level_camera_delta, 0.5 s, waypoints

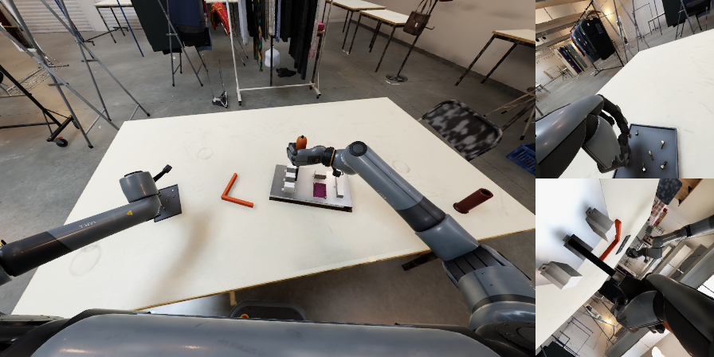R 83 436 514, -46 9 88, -88 7 -47, 0, tips 38 57 106, 24 37 70, 6 36 69, -12 32 65. L -435 565 392, 0 98 19, 89 8 -44, 0, tips 17 -39 107, 24 -50 109, 6 -44 65, -13 -42 58. Base. Camera 603, 0 77 64, 100 0 0

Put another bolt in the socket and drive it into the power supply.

R498507502499500500500t499503498i501509486m501510488r500511487 L508451498501505492500t502497499i500504498m500500500r500500500 B500500500
